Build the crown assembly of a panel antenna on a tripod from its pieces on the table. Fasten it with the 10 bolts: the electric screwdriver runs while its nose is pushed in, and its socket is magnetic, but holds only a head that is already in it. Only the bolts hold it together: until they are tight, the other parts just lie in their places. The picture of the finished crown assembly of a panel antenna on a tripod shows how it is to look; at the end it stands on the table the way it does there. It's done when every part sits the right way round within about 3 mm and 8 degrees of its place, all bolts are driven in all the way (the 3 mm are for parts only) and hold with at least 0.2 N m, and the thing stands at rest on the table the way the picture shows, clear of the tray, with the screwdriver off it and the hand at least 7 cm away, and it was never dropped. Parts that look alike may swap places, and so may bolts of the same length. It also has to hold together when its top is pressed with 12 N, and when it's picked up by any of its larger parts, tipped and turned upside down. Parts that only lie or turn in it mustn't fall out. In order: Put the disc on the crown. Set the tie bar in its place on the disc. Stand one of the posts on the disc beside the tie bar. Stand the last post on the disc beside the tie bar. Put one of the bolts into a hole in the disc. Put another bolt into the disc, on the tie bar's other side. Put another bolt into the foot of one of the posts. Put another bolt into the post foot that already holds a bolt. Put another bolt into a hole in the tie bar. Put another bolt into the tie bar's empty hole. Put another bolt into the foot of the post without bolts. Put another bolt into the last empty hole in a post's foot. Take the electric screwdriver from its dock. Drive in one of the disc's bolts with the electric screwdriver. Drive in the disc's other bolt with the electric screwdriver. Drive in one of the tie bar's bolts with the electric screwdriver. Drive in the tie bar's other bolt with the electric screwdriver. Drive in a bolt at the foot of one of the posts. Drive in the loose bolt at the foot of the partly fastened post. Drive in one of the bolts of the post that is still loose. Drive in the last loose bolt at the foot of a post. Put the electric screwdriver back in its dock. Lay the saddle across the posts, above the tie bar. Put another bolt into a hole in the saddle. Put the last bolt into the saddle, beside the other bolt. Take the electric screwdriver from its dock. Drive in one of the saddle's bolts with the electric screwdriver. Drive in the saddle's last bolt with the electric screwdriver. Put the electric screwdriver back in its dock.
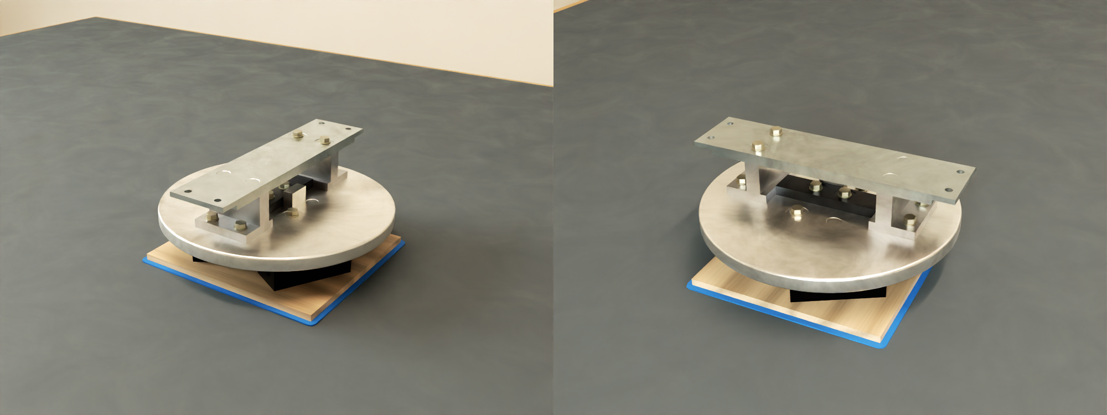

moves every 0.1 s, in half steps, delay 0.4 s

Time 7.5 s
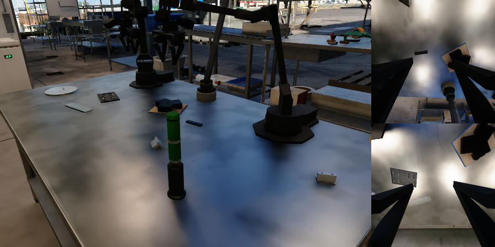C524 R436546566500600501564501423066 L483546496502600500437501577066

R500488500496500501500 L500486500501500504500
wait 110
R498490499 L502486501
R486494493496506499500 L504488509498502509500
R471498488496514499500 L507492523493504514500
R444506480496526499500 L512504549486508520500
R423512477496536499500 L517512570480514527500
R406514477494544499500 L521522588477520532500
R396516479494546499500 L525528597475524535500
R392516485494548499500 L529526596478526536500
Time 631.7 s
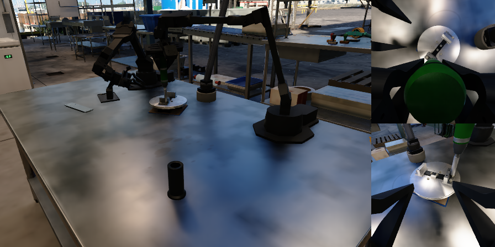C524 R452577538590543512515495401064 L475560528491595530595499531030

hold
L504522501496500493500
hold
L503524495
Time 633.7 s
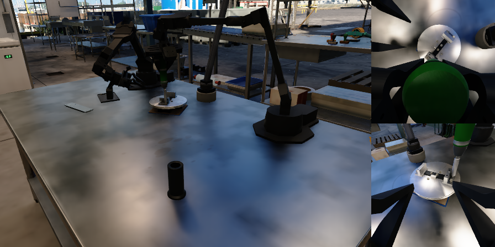C524 R452577538590543512515495401064 L474561529492595529595499530030

hold
hold
hold
hold
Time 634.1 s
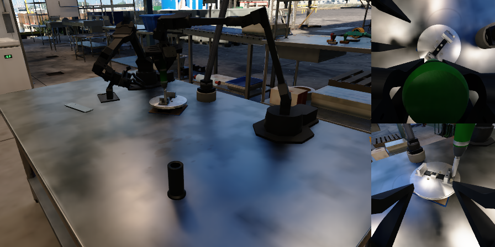C524 R452577538590543512515495401064 L474562529492595529595499530030

hold
hold
L500516490
hold
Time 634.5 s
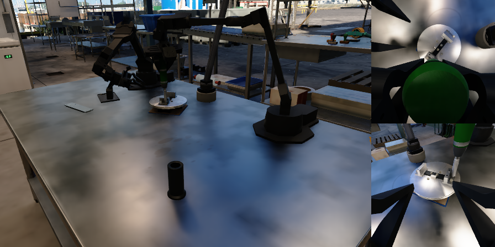C524 R452577538590543512515495401064 L474562529492595529595499530030

hold
hold
hold
hold
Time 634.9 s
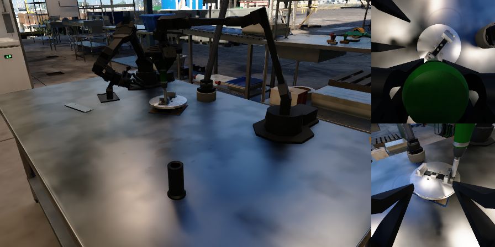C524 R452577538590543512515495401064 L474562529492595529595499530030

hold
hold
hold
hold
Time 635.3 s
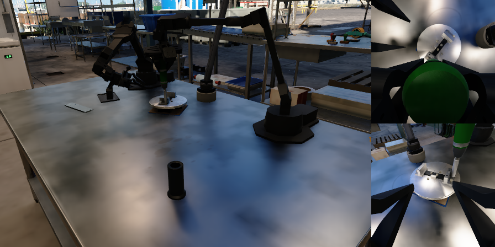C524 R452577538590543512515495401064 L474562529492595529596499530030

hold
hold
hold
hold
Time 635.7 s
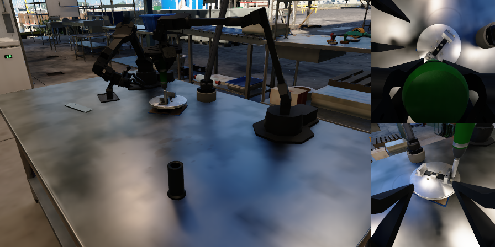C524 R452577538590543512515495401064 L474562529492595529596499530030

hold
L500512490
hold
hold
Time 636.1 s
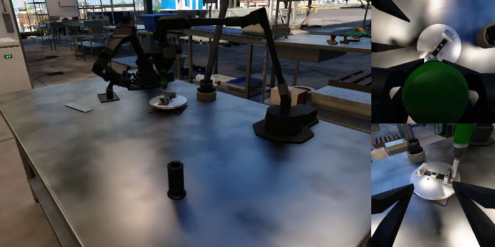C524 R452577538590543512515495401064 L474562529492595529596499529030

hold
hold
hold
hold
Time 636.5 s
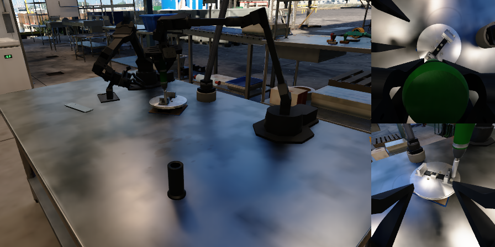C524 R452577538590543512515495401064 L474562529492595529596499529030

hold
hold
hold
hold
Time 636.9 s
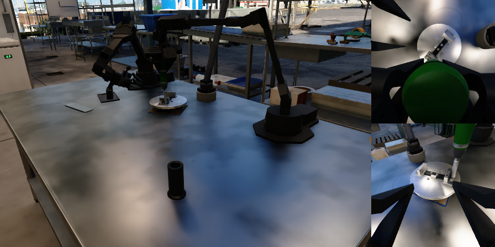C524 R452577538590543512515495401064 L474563528492595529595498531030

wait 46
L501494494498500500500
L501466498502500508500
L502448501505502511500
L502446501
L503452503505502511500
hold
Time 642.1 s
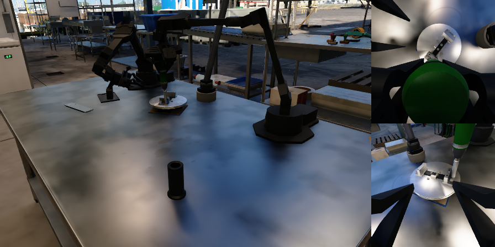C524 R452577538590543512515495401064 L474563529493595529595498530030

L500464502504500507500
L500490500500500502500
L498506499498500499500
L498510499
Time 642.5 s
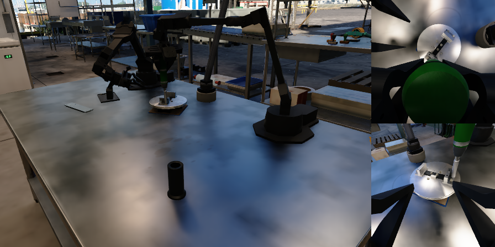C524 R452577538590543512515495401064 L474562528492595529596499529030

L498512499
hold
hold
L500508500
hold
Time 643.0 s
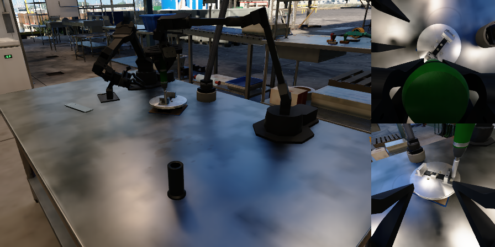C524 R452577538590543512515495401064 L474562529493595529596499529030

hold
L500508498
hold
hold
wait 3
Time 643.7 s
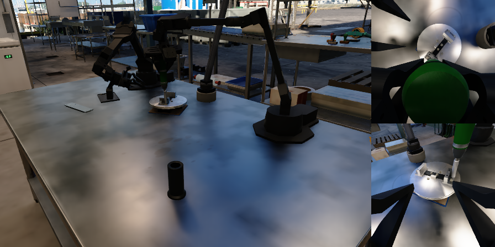C524 R452577538590543512515495401064 L474563529492595529595498530030

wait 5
L498502499
L498480500501500504500
L499458502504500507500
L497454503503498505500
L492454502
L486448503
L478452503504500507500
L472456503507500511500
L468462503507498513500
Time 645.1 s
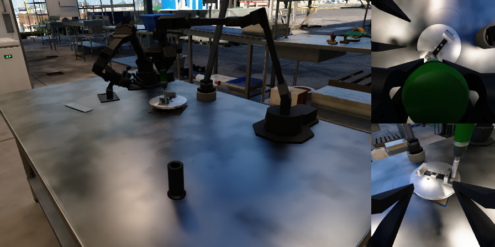C524 R452577538590543512515495401064 L474561529492595529595498530030

L479464505507500513500
L491464506507500513500
hold
L501466506
